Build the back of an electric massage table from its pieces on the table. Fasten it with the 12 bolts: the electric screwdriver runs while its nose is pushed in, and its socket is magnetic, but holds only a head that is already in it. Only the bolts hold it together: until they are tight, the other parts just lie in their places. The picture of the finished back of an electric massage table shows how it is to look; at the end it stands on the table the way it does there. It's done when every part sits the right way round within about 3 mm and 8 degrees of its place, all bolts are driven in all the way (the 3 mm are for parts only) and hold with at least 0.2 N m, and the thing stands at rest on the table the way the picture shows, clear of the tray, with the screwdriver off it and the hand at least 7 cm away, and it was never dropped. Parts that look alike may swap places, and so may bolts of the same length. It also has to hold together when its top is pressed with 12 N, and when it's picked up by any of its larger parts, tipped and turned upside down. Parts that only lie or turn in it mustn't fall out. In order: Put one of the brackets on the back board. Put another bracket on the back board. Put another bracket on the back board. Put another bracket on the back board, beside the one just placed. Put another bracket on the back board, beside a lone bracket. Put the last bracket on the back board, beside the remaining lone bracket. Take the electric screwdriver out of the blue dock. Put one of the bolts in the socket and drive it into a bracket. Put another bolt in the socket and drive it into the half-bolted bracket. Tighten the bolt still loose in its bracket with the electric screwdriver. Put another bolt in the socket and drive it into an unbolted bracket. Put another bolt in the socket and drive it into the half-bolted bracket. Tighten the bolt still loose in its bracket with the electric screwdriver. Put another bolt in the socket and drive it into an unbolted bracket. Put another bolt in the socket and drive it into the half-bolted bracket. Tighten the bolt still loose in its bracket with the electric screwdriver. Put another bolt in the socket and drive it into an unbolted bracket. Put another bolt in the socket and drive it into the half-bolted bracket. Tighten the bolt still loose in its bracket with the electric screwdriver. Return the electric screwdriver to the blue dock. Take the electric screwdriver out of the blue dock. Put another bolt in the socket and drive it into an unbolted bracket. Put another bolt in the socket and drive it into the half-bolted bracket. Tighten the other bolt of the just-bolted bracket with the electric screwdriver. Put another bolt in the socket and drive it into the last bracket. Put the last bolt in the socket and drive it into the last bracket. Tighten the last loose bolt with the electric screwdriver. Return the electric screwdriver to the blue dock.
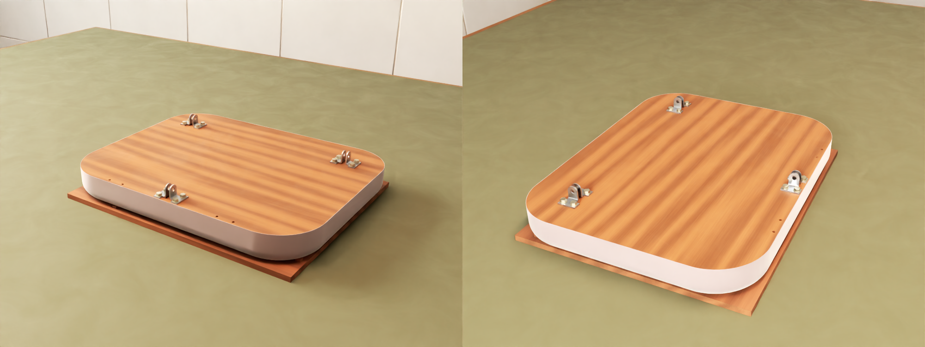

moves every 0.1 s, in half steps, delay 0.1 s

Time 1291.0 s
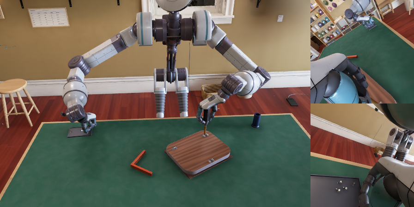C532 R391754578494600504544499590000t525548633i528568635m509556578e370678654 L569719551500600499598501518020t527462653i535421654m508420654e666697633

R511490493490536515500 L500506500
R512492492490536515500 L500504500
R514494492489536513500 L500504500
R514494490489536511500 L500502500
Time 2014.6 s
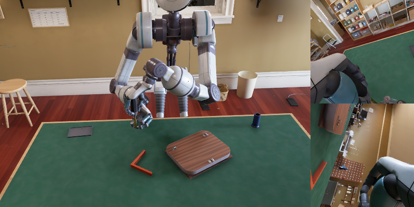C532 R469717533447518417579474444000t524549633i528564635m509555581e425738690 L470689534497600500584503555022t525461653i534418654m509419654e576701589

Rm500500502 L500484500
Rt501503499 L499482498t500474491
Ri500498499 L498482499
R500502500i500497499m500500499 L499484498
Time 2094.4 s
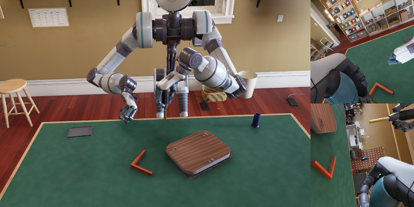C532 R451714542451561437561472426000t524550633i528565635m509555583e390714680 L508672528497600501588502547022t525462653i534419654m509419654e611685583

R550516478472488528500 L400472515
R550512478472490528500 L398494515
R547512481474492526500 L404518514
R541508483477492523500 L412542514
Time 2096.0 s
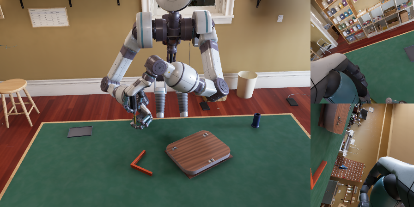C532 R469717533446518418578474443000t524550633i528565635m509555583e416733686 L469684533497600501588502547022t525462653i534419654m509419654e585688581

hold
hold
hold
hold
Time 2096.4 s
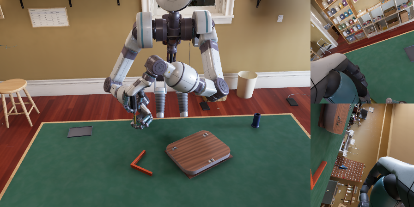C532 R469717533446518418578474443000t524550633i528565635m509555583e416733686 L470684533497600501588502547022t525462653i534419654m509419654e585688581

hold
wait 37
L500500500500494500500
L502504501500488500500
L501508504500478500500
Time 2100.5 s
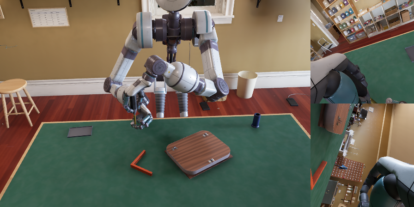C532 R469717533446518418578474443000t524550633i528565635m509555583e416733686 L470684533497600501587502550022t525462653i534419654m509419654e585688581

L501510504500472500500
L501512504499470498500
L501510504499472498500
R500498500 L499508502500480500500
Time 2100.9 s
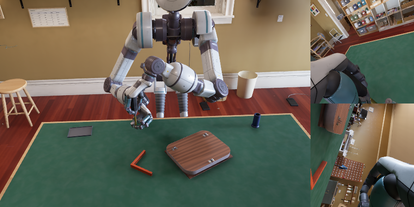C532 R469717533446518418578474443000t524550633i528565635m509555583e416733686 L470687534497600500574502567022t525462653i534419654m509419654e584691583

L500506500498490501500
L500504500
hold
L501500502500500500500
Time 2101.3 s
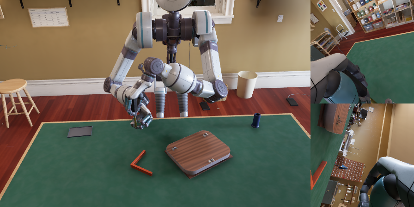C532 R469717533446518418578474443000t524550633i528565635m509555583e416733686 L470688534497600499571502570022t525462653i534419654m509419654e584692583

L500500500
L500500500500494500500
L502500499500490500500
L501500502500486500500
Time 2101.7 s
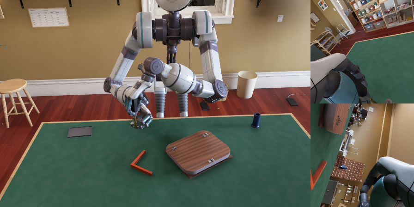C532 R469717533446518418578474443000t525550633i528565635m509555583e416733686 L470689534497600500569502573022t525461653i534419654m509419654e584693584

L501500502500486500500
L499500502499496498500
L499500502499508498500
L500498500500518500500
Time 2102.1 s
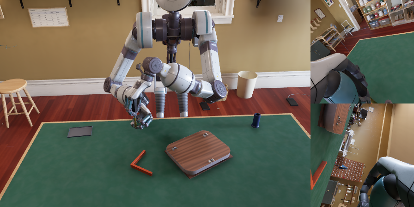C532 R469717533446518418578474443000t525550633i528565635m509555583e416733686 L470689534497600499566502575022t525461653i534419654m509419654e583693584

L501500498500522500500
L501498496500522500500
Rt500505497 L501498498500518500500
L502498499500506500500
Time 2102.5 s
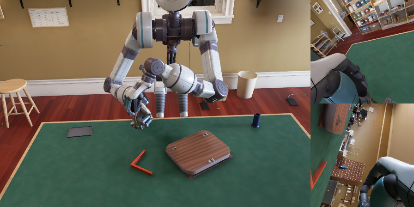C532 R469717533446518418578474443000t525550633i528565636m509555583e416733686 L470689534498600500576502565022t525462653i534419654m509419654e584692583

L502500501500494500500
Rt501505497i501497499 L501500502500488500500
Ri500498499m500500499 L499500502500486500500
L498498501500490500500
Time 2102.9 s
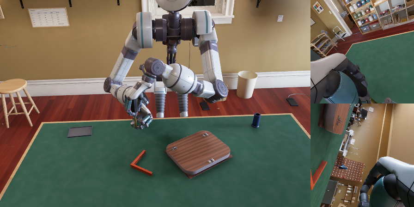C532 R469717533446518418578474443000t525550633i528565635m509555583e416733686 L470689534497600500573502568022t525461653i534419654m509419654e584693583

Rt500504498m500500501 L500496500
L500494500
L501492502
L500488500
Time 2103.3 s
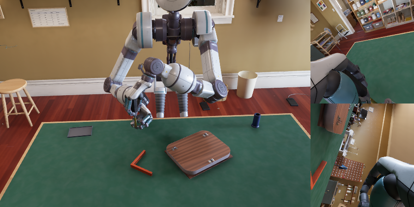C532 R469717533446518418578474443000t524550633i528565635m509555583e416733686 L470689534497600500571502570022t525462653i534419654m509419654e584693583

L499482498
Rt501503499i501496498 L499480498
L499482498
Rt501503499i501496498m500500499 L499486498
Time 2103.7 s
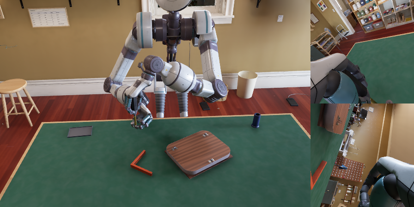C532 R469717533446518418578474443000t524551632i528564635m509555583e416733686 L470686533497600500571502570022t525462653i534419654m509419654e583691583

Rm500500498 L499488498
Rm500500497 L500492500
hold
hold
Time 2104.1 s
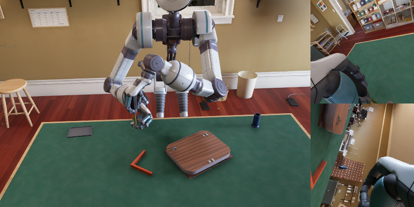C532 R469717533446518418578474443000t524551633i528564635m509555580e416733686 L470684533497600500571502570022t525462653i534419654m509419654e582690582

hold
Le441554535
hold
hold
hold
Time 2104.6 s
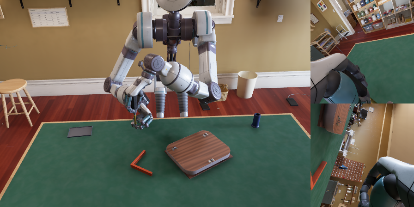C532 R469717533446518418578474443000t524551633i528564635m509555580e416733686 L470685533497600501571502570022t525462653i534419654m509419654e575698587

hold
hold
hold
hold
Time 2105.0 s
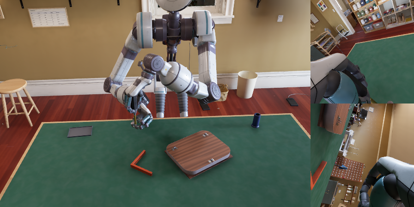C532 R469717533446518418578474443000t524551633i528564635m509555580e416733686 L470684533497600500571502570022t525462653i534419654m509419654e575697586

hold
hold
hold
hold
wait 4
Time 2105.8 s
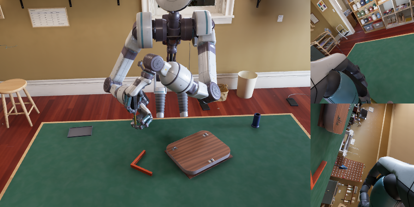C532 R469717533446518418578474443000t524551633i528564635m509555580e416733686 L470684533497600500571502570022t525462653i534419654m509419654e575697586

hold
hold
hold
hold
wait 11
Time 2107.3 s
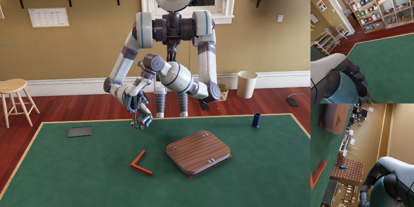C532 R469717533446518418578474443000t524551633i528564635m509555580e416733686 L470684533497600500571502570022t525462653i534419654m509419654e575697586

hold
hold
hold
hold
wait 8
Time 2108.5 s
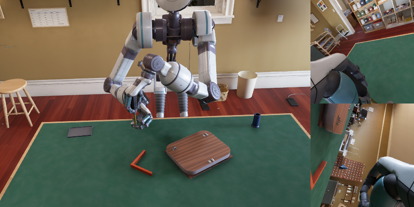C532 R469717533446518418578474443000t524551633i528564635m509555580e416733686 L470684533497600500571502570022t525462653i534419654m509419654e575697586

hold
hold
hold
hold
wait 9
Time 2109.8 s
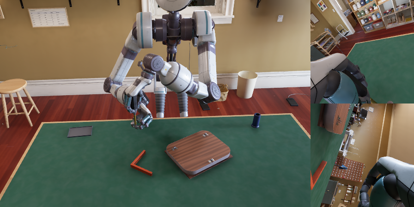C532 R469717533446518418578474443000t524551633i528564635m509555580e416733686 L470684533497600500571502570022t525462653i534419654m509419654e575697586

hold
hold
hold
hold
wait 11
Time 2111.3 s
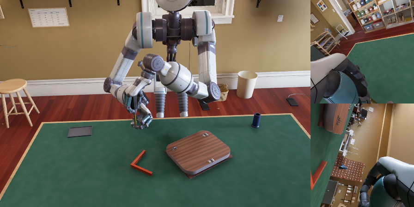C532 R469717533446518418578474443000t524551633i528564635m509555580e416733686 L470684533497600500571502570022t525462653i534419654m509419654e575697586

hold
hold
hold
hold
Lt501474491
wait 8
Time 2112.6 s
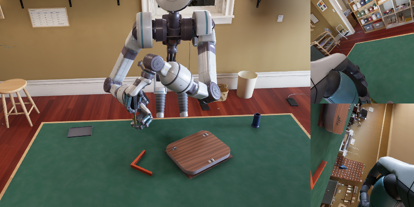C532 R469717533446518418578474443000t524551633i528564635m509555580e416733686 L470684533497600500571502570022t525462653i534419654m509419654e575697586

hold
hold
hold
hold
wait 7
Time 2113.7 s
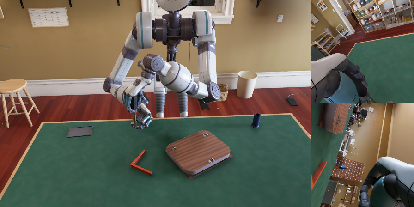C532 R469717533446518418578474443000t524551633i528564635m509555580e416733686 L470684533497600500571502570022t525462653i534419654m509419654e575697586

hold
hold
hold
hold
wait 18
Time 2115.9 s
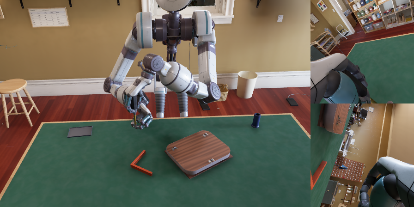C532 R469717533446518418578474443000t524551633i528564635m509555580e416733686 L470684533497600500571502570022t525462653i534419654m509419654e575697586

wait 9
R503500503t500502499i500497498 L500494500
R507500509t500498500i500502499m500499504 L502484499500502500500e509484489
R509496516503500497500t500493500i499508500m500498509 L508468500500508500500e526462474
R504484524508500492500t500491501i499510500m500500508 L520448499500512500500e549436460
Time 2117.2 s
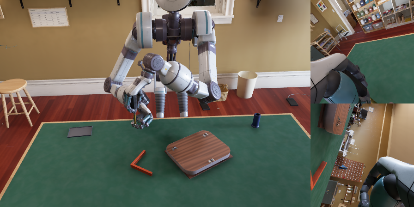C532 R470717534446519418578474443000t524549632i528567635m509554585e416733686 L470681533498600500573502569022t525462653i534419654m509419654e577694584

R495470526515502486500m500501508 L536432494500516500500e572414451
R477456523524506475500 L553424490500520500500e596396451
R459446517534510466500 L571432487501522502500e606402465
R439436513542512457500t500499500 L588450486502522501500
